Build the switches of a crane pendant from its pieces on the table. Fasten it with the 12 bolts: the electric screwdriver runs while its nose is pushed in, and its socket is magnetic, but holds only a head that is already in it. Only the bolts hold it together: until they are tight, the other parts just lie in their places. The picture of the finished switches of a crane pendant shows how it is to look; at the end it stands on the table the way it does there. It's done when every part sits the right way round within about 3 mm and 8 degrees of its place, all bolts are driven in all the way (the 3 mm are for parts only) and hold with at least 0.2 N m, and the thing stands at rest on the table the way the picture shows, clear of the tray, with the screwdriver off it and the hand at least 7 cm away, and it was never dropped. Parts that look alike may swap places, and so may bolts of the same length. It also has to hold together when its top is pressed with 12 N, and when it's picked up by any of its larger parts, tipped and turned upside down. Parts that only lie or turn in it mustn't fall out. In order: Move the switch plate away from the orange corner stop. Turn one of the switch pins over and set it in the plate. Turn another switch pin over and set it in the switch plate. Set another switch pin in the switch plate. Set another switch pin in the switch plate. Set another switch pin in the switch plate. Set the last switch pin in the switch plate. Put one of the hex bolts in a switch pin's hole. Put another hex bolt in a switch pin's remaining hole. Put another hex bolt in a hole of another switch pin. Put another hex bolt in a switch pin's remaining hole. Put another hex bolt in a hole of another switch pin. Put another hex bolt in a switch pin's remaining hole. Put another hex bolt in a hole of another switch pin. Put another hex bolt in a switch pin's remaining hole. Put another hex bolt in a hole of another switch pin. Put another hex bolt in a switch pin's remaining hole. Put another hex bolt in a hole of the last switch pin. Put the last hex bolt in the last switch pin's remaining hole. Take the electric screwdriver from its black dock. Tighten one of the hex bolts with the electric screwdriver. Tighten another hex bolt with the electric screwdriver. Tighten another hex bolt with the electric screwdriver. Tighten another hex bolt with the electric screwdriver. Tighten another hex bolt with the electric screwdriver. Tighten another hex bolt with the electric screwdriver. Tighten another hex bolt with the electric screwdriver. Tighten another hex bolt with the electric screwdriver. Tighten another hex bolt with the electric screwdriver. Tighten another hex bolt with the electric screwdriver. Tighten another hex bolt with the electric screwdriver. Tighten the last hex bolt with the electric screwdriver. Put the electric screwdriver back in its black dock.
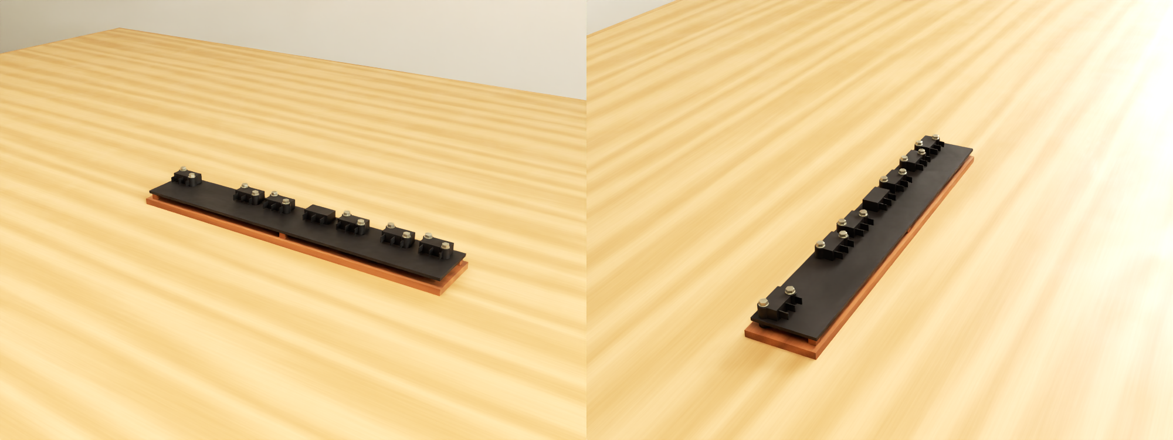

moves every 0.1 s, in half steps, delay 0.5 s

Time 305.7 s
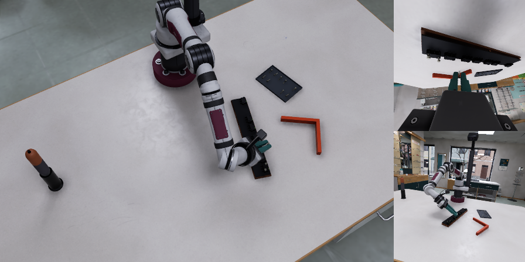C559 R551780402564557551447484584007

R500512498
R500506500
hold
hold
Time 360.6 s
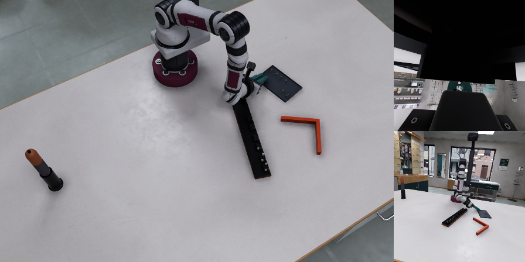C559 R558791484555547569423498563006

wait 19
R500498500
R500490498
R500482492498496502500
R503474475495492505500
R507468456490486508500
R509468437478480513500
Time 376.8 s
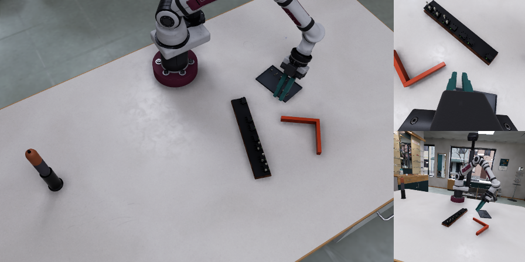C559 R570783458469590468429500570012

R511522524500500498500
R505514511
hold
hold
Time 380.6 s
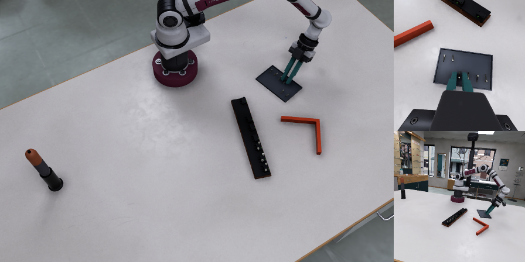C559 R579794480467588466431502572009

hold
hold
hold
hold
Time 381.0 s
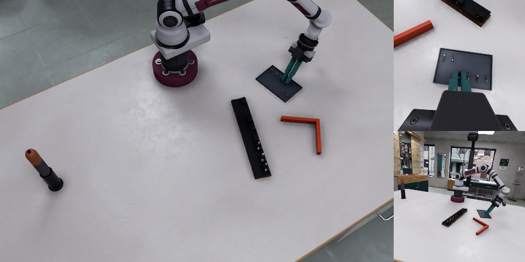C559 R579794480467588466431502572006

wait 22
R498494498502500502500
R497488495505500503500
R494480483511500504500
R491476469518500506500
R486476454529498510500
R479478443537496510500
R476480436544496507500
R471484435549496501500
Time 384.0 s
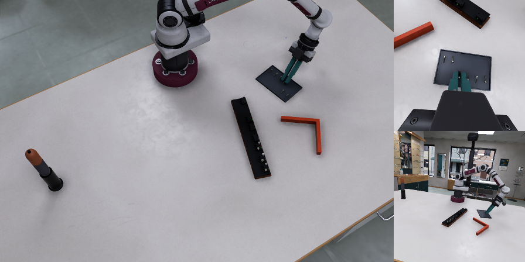C559 R578791478465589470431498572006

R469488433551496497500
R465490432550496493500
R461492435550496487500
R460494439549494481500
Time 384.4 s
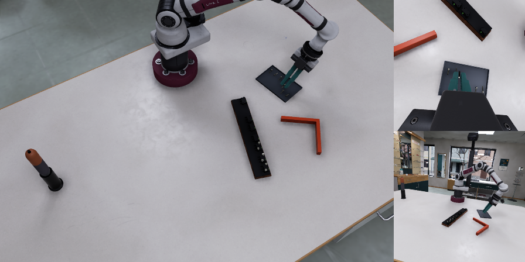C559 R574786467461592493430475567006

R458496442546496476500
R459498444543498472500
R457500444538498467500
R456500448535500464500
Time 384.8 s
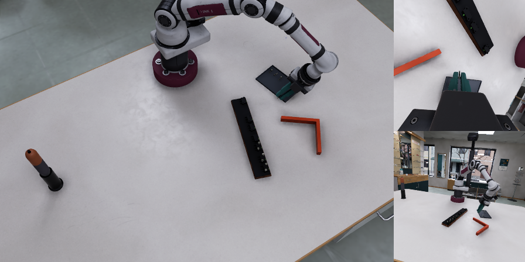C559 R567782452467590527426457552006

R455498453532502460500
R453498455530504459500
R458500460524504460500
R464504467519504463500
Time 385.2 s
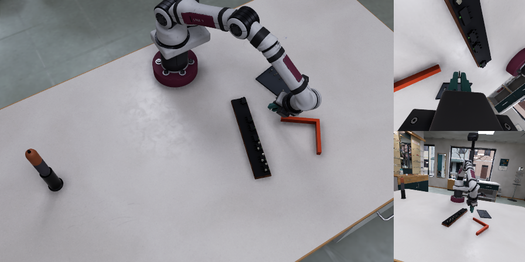C559 R558781439485582555416460537006

R470506474514506468500
R475508481509506476500
R481508488506504482500
R486512493504502489500
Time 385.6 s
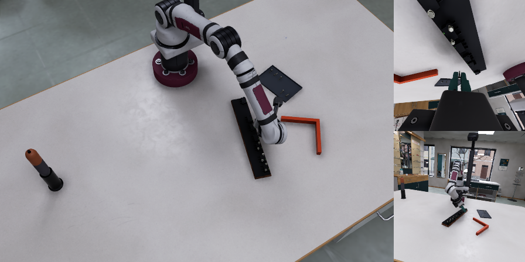C559 R548781429510569572408479533006

R493512495
R498510498500500498500
hold
R500502500500500500500
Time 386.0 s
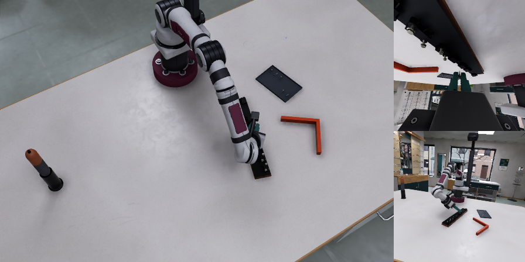C559 R543783424526560576407495536006

hold
hold
hold
hold
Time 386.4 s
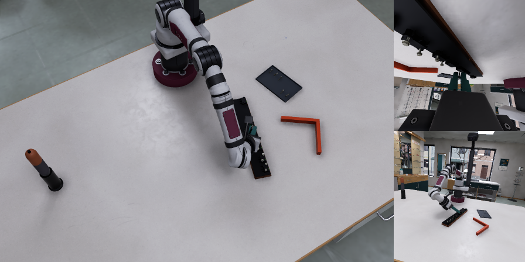C559 R542784424528558576407498536006

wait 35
R498502500
hold
hold
R500502500
hold
R500502500
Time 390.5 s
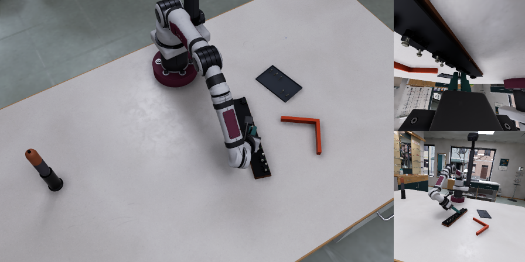C559 R541785424528558576407497536006

hold
hold
R500502500
hold
hold
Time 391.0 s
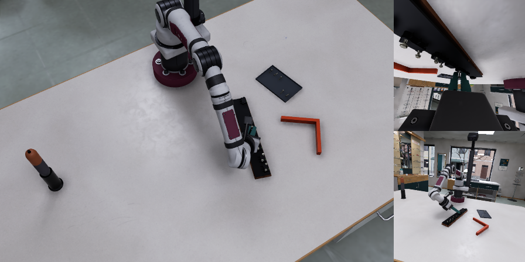C559 R541785424528558576407497536006

hold
R500502500
hold
hold
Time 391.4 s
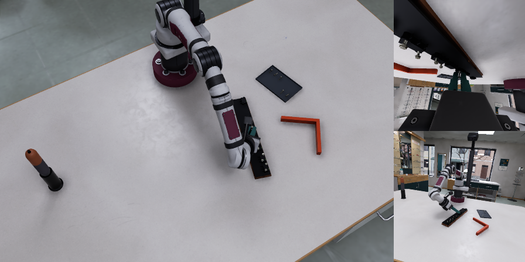C559 R541786424528558576407497536006

hold
hold
hold
hold
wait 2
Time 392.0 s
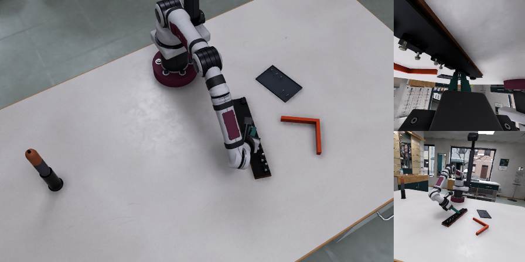C559 R541786424528558576407497536006

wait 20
R500502500
R500504500
R500506498
R500506498
R500506500500500500506
hold
hold
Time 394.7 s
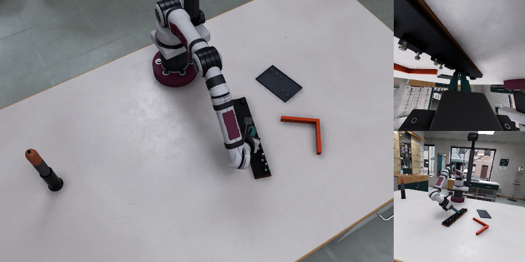C559 R541786424528558576407497536006

hold
R500496500
R500488500
R505476505502502498500
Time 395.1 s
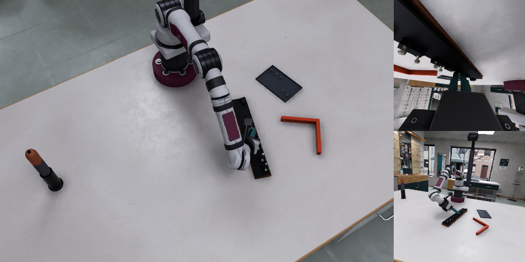C559 R541787424528558576407497536010

R513464513505504493500
R524458527507510486500
R537460545508516482500
R546468561512522479500
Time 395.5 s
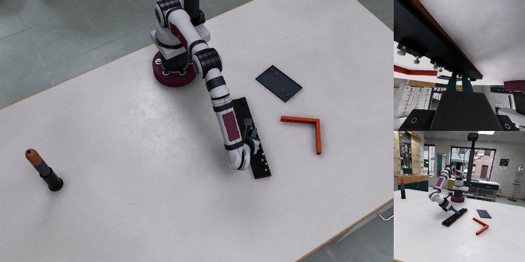C559 R541787424528558576407498536012

R553478572514528479500
R554486578515532482500
R553490583516532488500
R548494586513530495500
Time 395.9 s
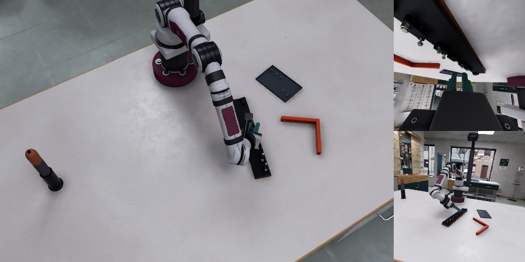C559 R545779428536554576409503541012

R542498589511526502500
R536502590508522507500
R532508589502518510500
R526514589499514513500
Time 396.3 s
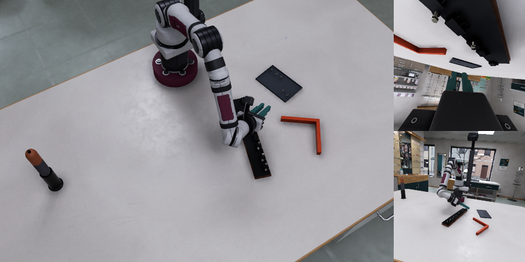C559 R556775444558541571420509559012

R520520590496508519500
R513528585495504522500
R508538572494500518500
R504542554494498511500
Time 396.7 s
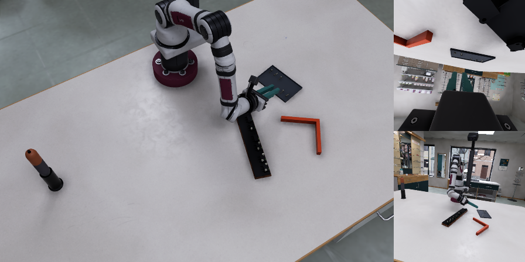C559 R566776465569539560433503574012

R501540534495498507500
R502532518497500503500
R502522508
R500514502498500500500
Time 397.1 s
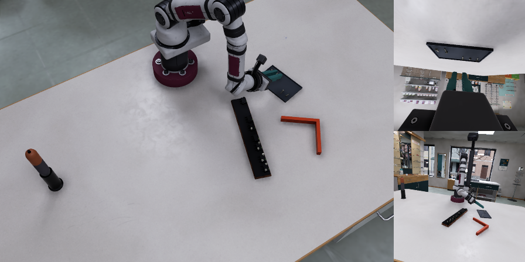C559 R569780481566550556437498577012

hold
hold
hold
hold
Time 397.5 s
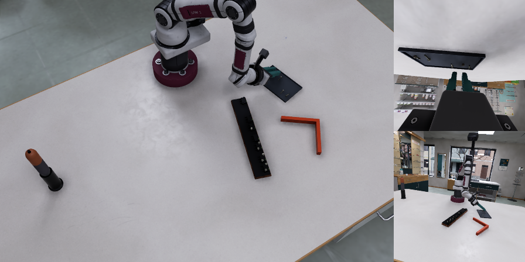C559 R570788487564554555436497577012

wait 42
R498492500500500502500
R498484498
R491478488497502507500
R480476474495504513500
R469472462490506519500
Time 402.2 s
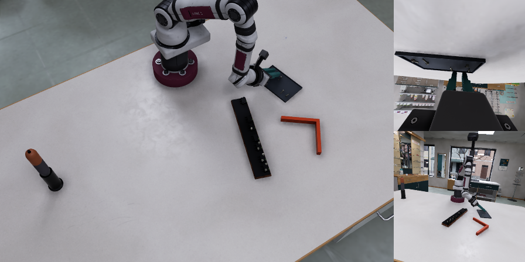C559 R570789487564555554436498577012

R463468453487508523500
R455464446481510527500
R451464445475512528500
R456472450477512526500
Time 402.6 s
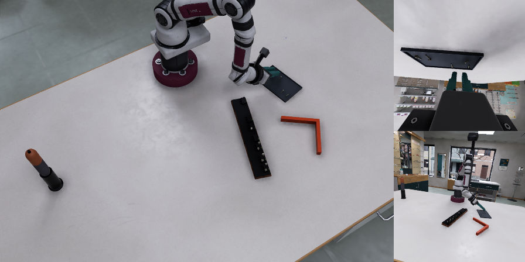C559 R568785485562559553438496578012

R464484457480512523500
R472494467485510518500
R481500478488508513500
R489504486492506510500
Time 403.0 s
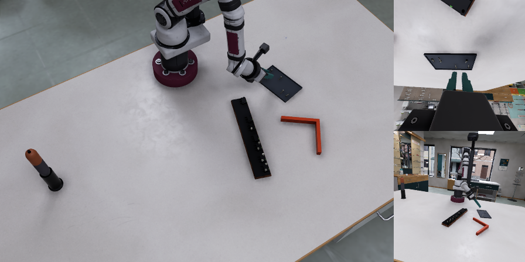C559 R559777474553575540444495583012

R492506492495504505500
R497504495497502503500
R498502498
hold
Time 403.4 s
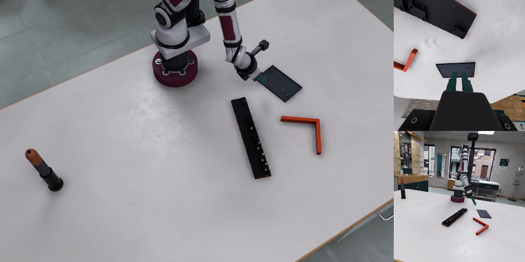C559 R553775468545585527451498587012

hold
hold
hold
hold
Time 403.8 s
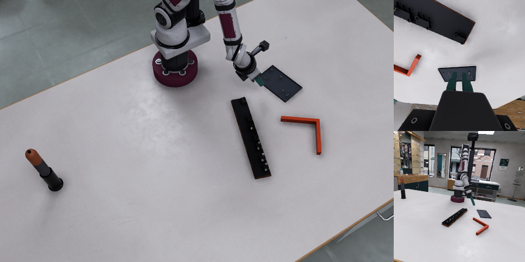C559 R552776466543587524453499588012

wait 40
R503498503502498498500
R506494509505498495500
R509496514508496492500
R511500520510496490500
R515510530513494485500
R518520535518494482500
R519534539520494479500
